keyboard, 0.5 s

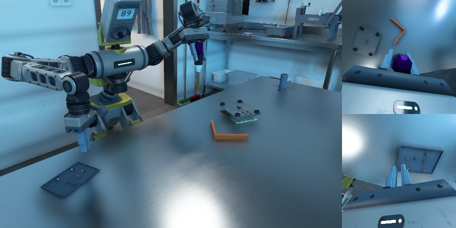R -278 444 756, 1 100 -4, -14 -4 -99, 12. L 120 238 1124, 23 87 -44, -89 1 -45, 32. Base. Camera 521, 0 40 92, 100 0 0

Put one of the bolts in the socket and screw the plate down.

R> a17 f31 s41 i2 e32 L> x10
